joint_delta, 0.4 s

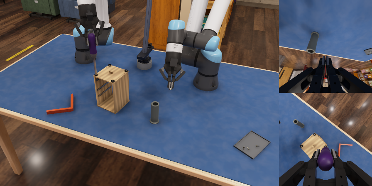R joints 23 -6 98 112 85 -14, 482 -73 379, 27 21 -94, 61 -79 0, 31. L joints 7 -24 148 156 101 21, 407 287 183, 54 12 -84, -28 96 -5, 2. Camera 1363 506 845, -75 -30 -59, -37 93 0

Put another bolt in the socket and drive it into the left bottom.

R500501503503500500491 L681566489645572511498
